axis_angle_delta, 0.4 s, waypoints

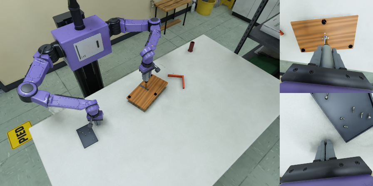R 482 -211 14, 0 0 -100, -57 -82 0, 7. L 481 214 183, 0 0 -100, -3 -100 0, 32. Base. Camera 1097 -345 1088, -47 38 -79, 63 78 0

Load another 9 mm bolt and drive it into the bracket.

right position: 0.0 0.0 -0.2; rotation: 0.74 -0.63 0.23 0.2; gripper: 1.3
left position: 0.0 0.0 0.1; rotation: -0.89 0.45 -0.06 0.3; gripper: 0.0
base: 0.0 0.0 0.0
